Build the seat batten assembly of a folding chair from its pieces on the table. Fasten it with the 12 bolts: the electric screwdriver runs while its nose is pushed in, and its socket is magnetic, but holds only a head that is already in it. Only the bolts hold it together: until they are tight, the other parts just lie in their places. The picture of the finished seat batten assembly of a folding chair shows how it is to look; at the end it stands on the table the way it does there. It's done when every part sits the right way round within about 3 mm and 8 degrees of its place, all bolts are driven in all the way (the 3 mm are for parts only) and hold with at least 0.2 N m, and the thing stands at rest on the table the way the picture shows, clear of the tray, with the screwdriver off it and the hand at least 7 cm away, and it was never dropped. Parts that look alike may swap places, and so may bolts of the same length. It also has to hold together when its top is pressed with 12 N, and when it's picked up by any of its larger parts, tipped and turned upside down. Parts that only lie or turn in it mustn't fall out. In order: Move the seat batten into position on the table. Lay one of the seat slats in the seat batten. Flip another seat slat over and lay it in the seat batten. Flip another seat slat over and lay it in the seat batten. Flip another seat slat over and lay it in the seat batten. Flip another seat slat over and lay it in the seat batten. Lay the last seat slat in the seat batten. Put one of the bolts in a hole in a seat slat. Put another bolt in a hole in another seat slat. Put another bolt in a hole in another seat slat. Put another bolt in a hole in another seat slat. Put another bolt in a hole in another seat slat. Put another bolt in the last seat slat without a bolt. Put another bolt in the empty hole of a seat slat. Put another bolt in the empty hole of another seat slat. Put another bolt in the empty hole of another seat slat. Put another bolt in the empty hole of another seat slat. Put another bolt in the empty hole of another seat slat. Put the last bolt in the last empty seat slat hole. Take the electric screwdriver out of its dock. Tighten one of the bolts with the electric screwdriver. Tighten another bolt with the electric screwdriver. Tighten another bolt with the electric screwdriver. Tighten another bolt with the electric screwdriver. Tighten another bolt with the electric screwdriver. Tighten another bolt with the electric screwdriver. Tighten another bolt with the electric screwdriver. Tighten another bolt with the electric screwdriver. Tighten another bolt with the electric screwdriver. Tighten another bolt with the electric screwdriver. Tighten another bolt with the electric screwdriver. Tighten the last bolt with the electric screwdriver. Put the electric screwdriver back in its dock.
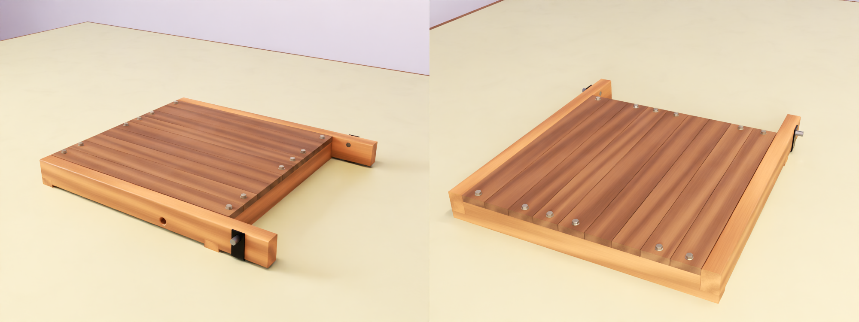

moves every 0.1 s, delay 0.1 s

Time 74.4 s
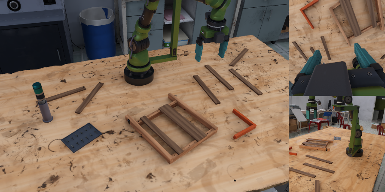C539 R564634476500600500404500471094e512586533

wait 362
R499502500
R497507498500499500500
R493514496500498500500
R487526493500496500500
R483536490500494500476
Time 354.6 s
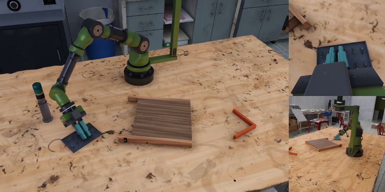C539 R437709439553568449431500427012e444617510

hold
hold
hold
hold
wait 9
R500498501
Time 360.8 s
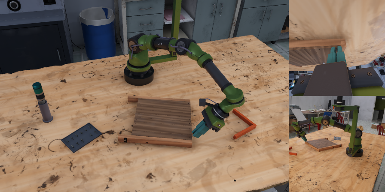C539 R551701433443582493513501401006e544635502

R494503500
R497503500
R499501500
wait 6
R500501500
R500502500
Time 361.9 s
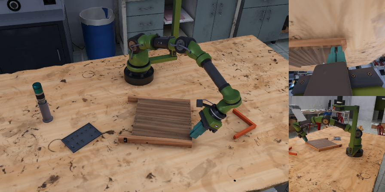C539 R548701433443582493513501401006e543633502

hold
hold
R500501500
hold
R500501500
R500501500
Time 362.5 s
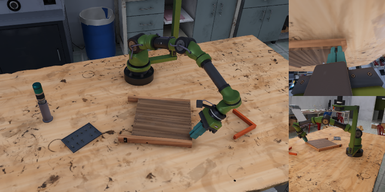C539 R548702433443582493513501401006e544634502

R500501500
R500501500
R500501500
R500501500
hold
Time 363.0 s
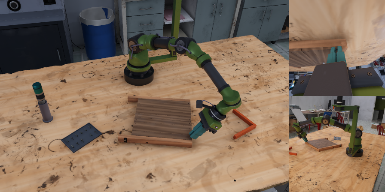C539 R548703433443582493513501401006e544634502

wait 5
R500501500
hold
R500501500
R500501500
R500501500
R500501500
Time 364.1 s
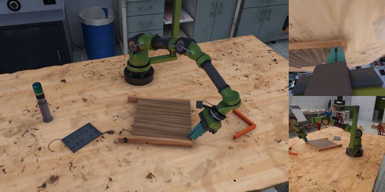C539 R548703433443582493513501401006e544634502

hold
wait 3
Re497499497
R500500500500500500515
R500500500500500500504
hold
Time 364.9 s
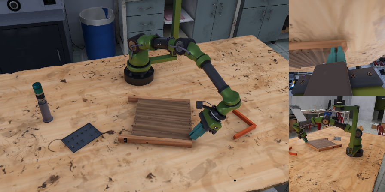C539 R548704433443582493513501401006e543634501

hold
hold
R500498500
R501495500
R502492500
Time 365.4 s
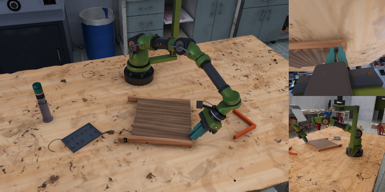C539 R549703433443582493513501401010e543634501

R502493500
R501496500
hold
hold
hold
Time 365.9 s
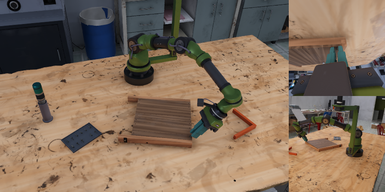C539 R549701434443582493513501401010e543633502

hold
hold
hold
hold
hold
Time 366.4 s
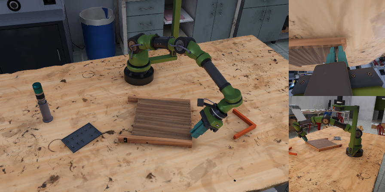C539 R549701434443582493513501401010e543633502

hold
hold
hold
hold
hold
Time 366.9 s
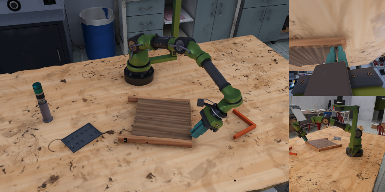C539 R549701434443582493513501401010e543633502

hold
hold
hold
hold
hold
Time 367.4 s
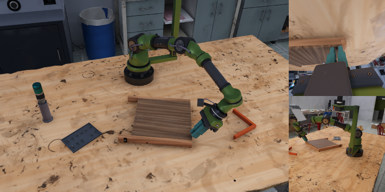C539 R549701434443582493513501401010e543633502

hold
hold
hold
hold
hold
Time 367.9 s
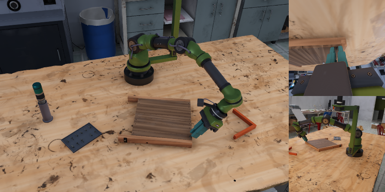C539 R549701434443582493513501401010e543633502

hold
hold
hold
hold
hold
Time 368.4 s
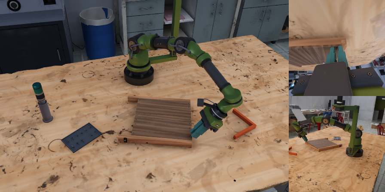C539 R549701434443582493513501401010e543633502

hold
hold
hold
hold
hold
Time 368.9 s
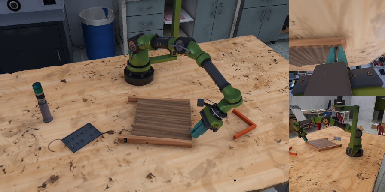C539 R549701434443582493513501401010e543633502

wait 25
R499497500499501500500
R498493500499502500500
R490491500497507498500
R477493500493515497500
R468496500490521496500
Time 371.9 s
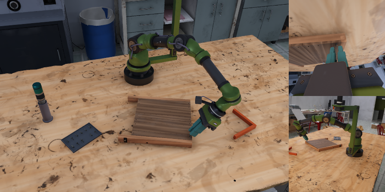C539 R546698434444582494505496400010e542631502

R464498500489524495500
R463499500488526495500
R464501500488527495500
R466501500489527496503
R467500499489527496500
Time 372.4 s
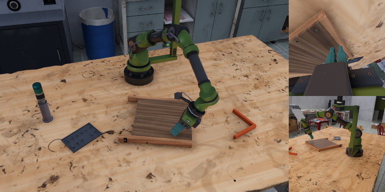C539 R527697434450587501458477412010e534620502

R468501500489527496500
R468501500489527497500
R470502500490527497500
R470501500490527497500
R470501500490527497500
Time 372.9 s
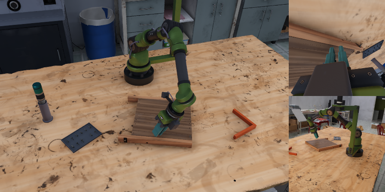C539 R509698434458591507420467450013e527615501

R470501500491527498500
R471500500491528498500
R472500500491528498500
R472501499491528498500
R472501499491527498500
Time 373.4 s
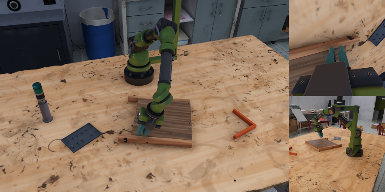C539 R493698434467594511406466504013e521613499

R471501499492528498500
R472501499492528498500
R472501500493528499500
R472501500493528499500
R472501499493528498500
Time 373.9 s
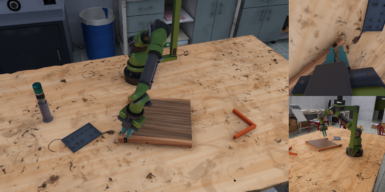C539 R478699434475596512421473556013e515613496

R471501499493528498500
R471501499493528499500
R471501498494529499500
R471500498494529499500
R471500499494528499500
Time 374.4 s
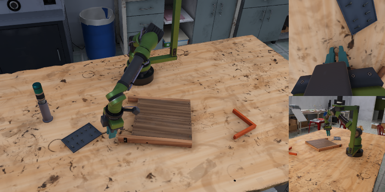C539 R462700434484598511462484591013e507615492

R470501499494528498500
R469501499495529498500
R468501499495529498500
R468500499495528498500
R467500499496528499500
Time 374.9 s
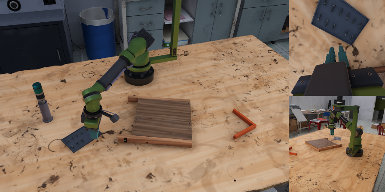C539 R445700433492599507515494599013e497620488

R466501498496529499500
R466503498496528498500
R465504498496527498500
R468506498496524498500
R475508498497519498500
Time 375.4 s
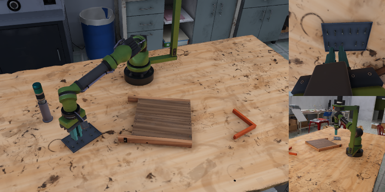C539 R427701432498600502563499578013e484627484

R484509499498513499500
R492509500499507500500
R498507500
hold
hold
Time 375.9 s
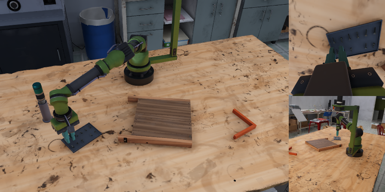C539 R421705432500600500575500566013e477632483

R500500500
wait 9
R501501499500500500497
R502502496499500501500
R504504493497499503507
R507507490495499506500
R508508489495499506500
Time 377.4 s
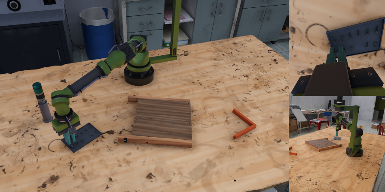C539 R421706431499600499575502566010e479632483

R506508491496499504500
R503507495
R501506498499500501500
R500505500
hold
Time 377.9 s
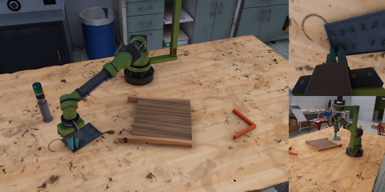C539 R424710427491599492573512567010e484632482

R500501500500500500490
hold
hold
hold
hold
hold
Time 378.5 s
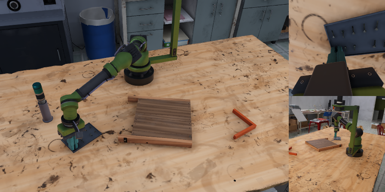C539 R424711427491599492573512567006e484632482

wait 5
Re492492504
hold
hold
R500498500
R501491500
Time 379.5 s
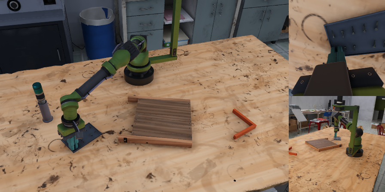C539 R424711427491599492573512567006e483630483

R506484501501494500500
R516482502502485501500
R526485503502477501500
R531489504503473501500
R532492505503471501500
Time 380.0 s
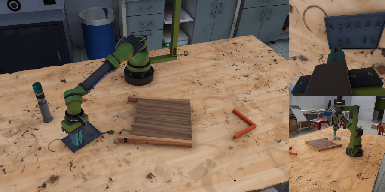C539 R431704428491599492558511580006e487623486

R533495505503470501500
R532497504503471501500
R531498504503471501500
R530498505502471501500
R529498505502471501500
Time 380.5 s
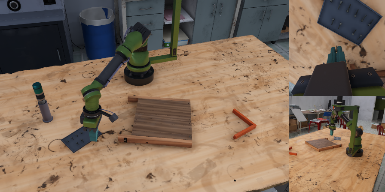C539 R447701430493600493512508599006e494614491

R528497504502471501500
R528497504502471501500
R527498504502471501500
R528498504502471501500
R527498503502470501500
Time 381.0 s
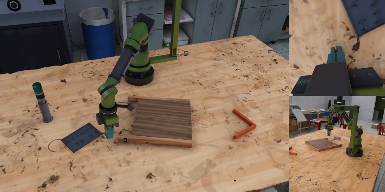C539 R464700432495600493453504588006e498607497

R527499504502470501500
R527499504502471501500
R527498504502471501500
R526498504502471500500
R526499504502471500500
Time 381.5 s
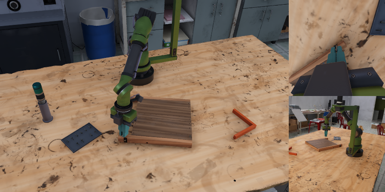C539 R479699434496600494413500549006e500602501

R526499504501471501500
R527498504501471501500
R528498504501471501500
R528499504502471501500
R528498504502471500500
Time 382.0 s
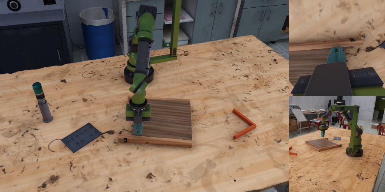C539 R493698436498600495400498496006e502600504

R528498504501471500500
R528498504501471500500
R528498505501470500500
R529498504501470500500
R530498504501471501500
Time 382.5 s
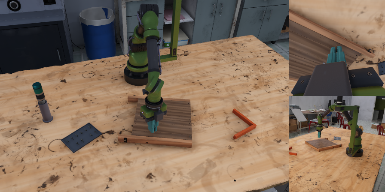C539 R509697438499600497418498443006e503599506

R531499505501471501500
R532500505501471500500
R532502505501472500500
R532503505501473500500
R528506504501476500500
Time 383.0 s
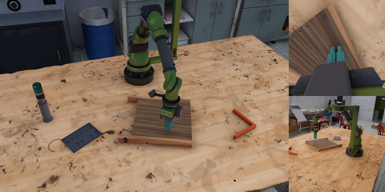C539 R526697440499600499460498408006e507600505

R520511503500482500500
R511512501500489499500
R504511501500495499500
R501507500
R500504500
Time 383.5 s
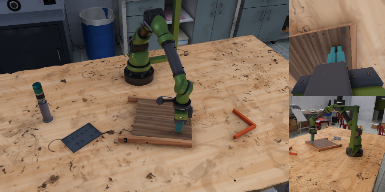C539 R535701442500600499488499401006e509603503

R500501500
hold
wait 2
R500500500500500501500
R499501500501500501500
R499503500
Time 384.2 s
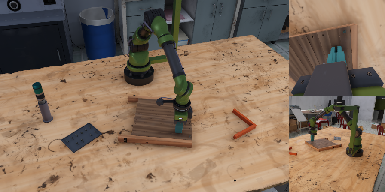C539 R535703442500600499488499401006e509603502

hold
R500502500
hold
R500502500500500500514
R500502500500500500509
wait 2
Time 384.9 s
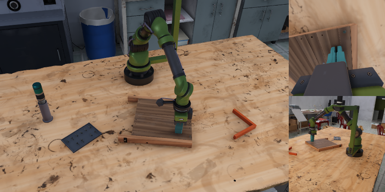C539 R535703441500600500488500401006e509604502

hold
hold
hold
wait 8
R500499500
R501497500500500498500
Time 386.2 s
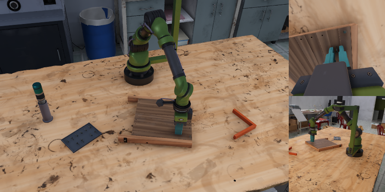C539 R535704442500600500488500401015e510604502

R501494500500500493500
R502493500499500485500
R504492500498500478500
R504492500497500474500
R503491499497500474500
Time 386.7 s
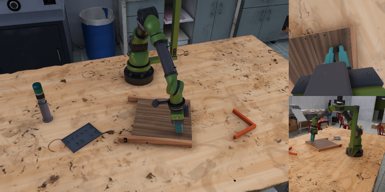C539 R536701442520598498488501401015e500601503

R502491499497500476500
R502492500498500480500
R501493500498500486500
R500496500499500491500
R500498500
